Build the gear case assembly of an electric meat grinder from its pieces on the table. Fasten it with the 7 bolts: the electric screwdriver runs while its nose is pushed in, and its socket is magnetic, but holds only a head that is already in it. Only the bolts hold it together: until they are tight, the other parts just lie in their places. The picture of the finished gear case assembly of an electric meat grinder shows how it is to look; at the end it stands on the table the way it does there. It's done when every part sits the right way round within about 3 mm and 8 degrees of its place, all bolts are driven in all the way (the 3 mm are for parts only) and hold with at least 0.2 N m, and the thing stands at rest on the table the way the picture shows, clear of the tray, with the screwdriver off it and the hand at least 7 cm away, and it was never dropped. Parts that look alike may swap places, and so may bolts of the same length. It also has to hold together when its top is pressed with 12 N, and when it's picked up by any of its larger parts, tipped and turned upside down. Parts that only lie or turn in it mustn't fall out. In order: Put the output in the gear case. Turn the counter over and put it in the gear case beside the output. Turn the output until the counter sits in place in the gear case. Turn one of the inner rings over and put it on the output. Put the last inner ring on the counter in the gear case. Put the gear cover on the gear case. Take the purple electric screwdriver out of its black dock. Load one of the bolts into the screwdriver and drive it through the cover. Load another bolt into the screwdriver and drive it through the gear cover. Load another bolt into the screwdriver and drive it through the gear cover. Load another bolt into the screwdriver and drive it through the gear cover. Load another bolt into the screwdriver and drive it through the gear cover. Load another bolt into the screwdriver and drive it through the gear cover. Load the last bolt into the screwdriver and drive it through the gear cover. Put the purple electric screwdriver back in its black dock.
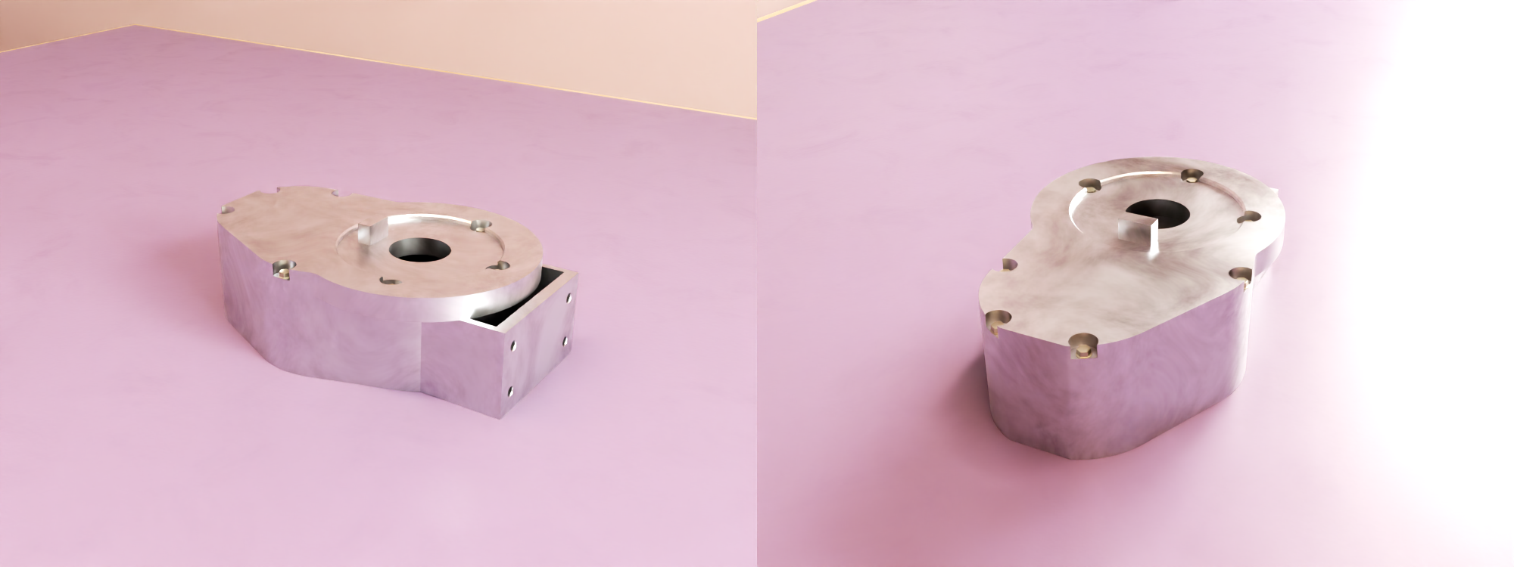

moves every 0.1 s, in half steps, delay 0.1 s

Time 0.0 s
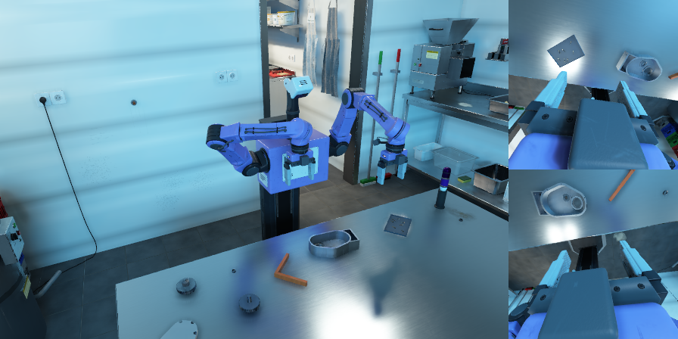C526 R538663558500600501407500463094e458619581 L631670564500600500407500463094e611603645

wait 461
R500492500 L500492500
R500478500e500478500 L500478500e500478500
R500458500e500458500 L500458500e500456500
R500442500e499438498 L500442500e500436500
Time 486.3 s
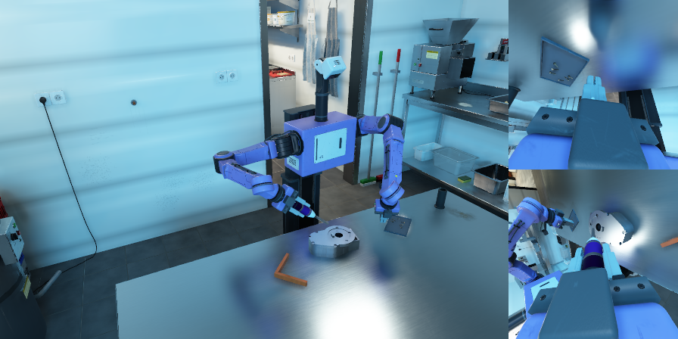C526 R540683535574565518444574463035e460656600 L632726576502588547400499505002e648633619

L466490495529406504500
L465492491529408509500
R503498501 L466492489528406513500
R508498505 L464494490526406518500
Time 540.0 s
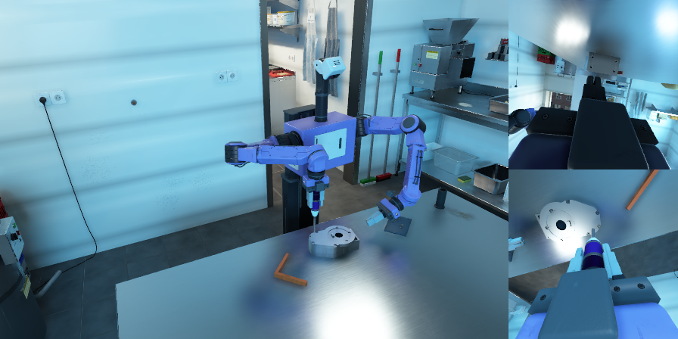C526 R557687552500600500403500477035e480633579 L613723566414548481522500402002e680638633

R623492528
R628492530499502498500
R630490529e617450464
R630488529
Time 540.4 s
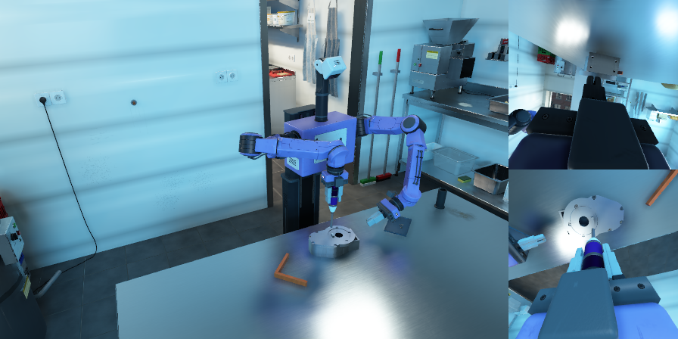C526 R577686556499600500402499478035e498622571 L613723566414548481522500402002e680638633

R629488527501502497500
R626488524e621474488
R619488523499502498500
R603488520
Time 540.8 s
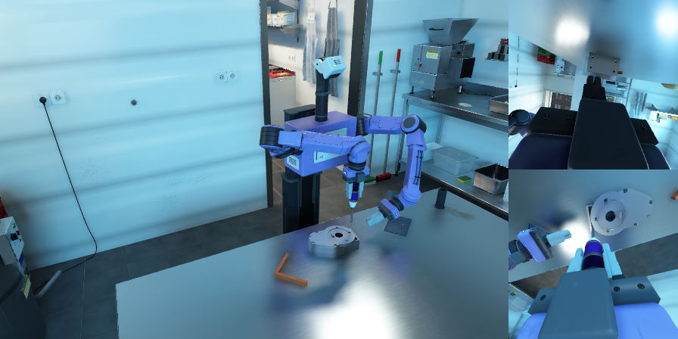C526 R599684560499600501402499479035e519617568 L613724566414548481522500402002e680638633

R576490517e573494501
R551490511
hold
R510496503
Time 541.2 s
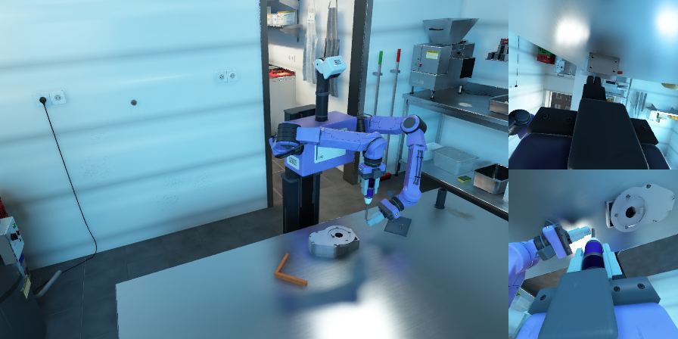C526 R612682563499600501402499479035e530616568 L613723566414548480522500402002e680638633

hold
hold
hold
hold
hold
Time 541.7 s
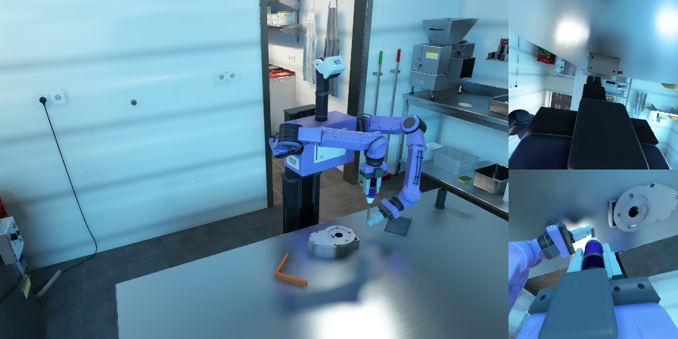C526 R613682563500600500402500479035e530616568 L613724566414548481522500402002e680638633

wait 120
R500498500500502500500
R499500504500506500500
R500502511500512500500
R500506513500516500500
R501510515500516500500
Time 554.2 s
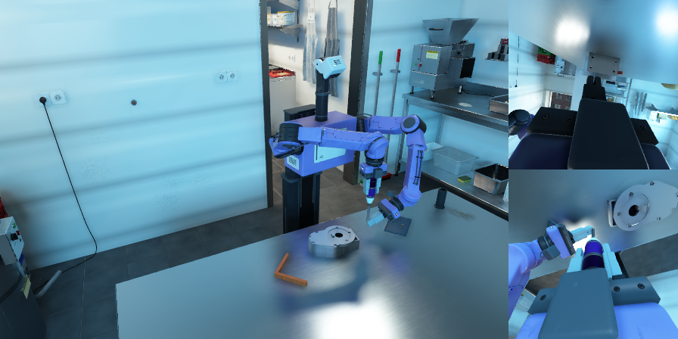C526 R613683564500600501401500484035e530615569 L613724566414548481522500402002e680638633

R500510511
R499508504500506500500 L500498500
R500504500
R500502500
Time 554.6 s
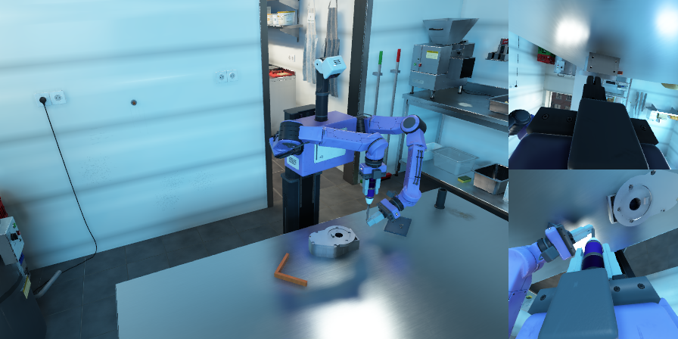C526 R613685565500600501401500490035e530615569 L613723566414548480522500402002e680638633

hold
R501498502
R499498503
R497498503
hold
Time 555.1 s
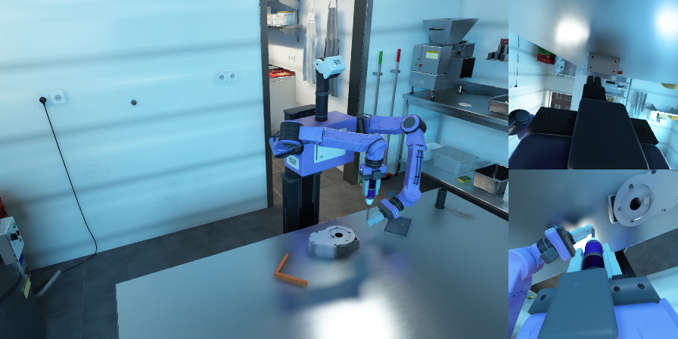C526 R613685565500600501400500490035e530615569 L613723566414548481522500402002e680637633

R496498499
R499498498500502500500
R501498497500504500500
hold
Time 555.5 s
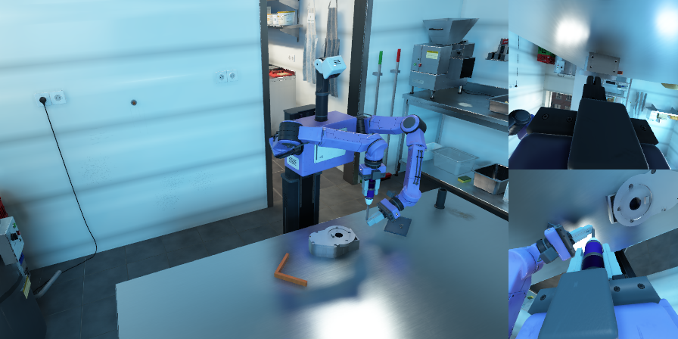C526 R612685565500600501400500491035e530615569 L613723566414548480522500402002e680637633

R503498501
R501498504500496500500
R499498504500492500500
R499498503500490500500
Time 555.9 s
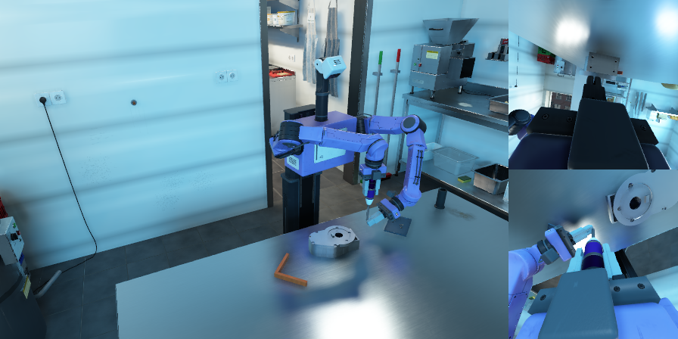C526 R613685565500600501400500491035e531615569 L613723566414548481522500402002e680637633

hold
R500498500500500500500e497508497
R500498500500506500500
hold
